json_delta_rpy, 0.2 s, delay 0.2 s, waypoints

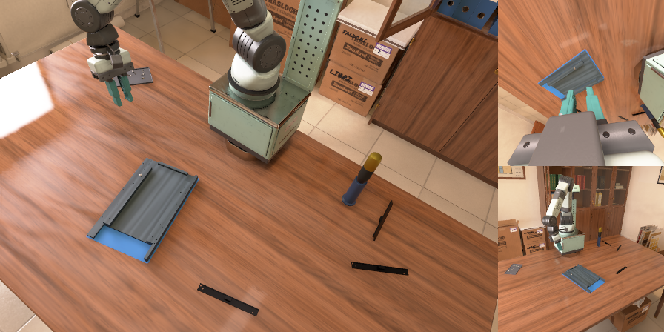R 326 -242 1026, 6 29 -96, -98 19 0, 22. Camera 781 397 1703, -56 -28 -78, -57 81 12

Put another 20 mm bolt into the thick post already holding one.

{"arm": {"position": {"x": -54.0, "y": -62.3, "z": 50.0}, "rotation": {"roll": -11.8, "pitch": 2.4, "yaw": -18.1}}}
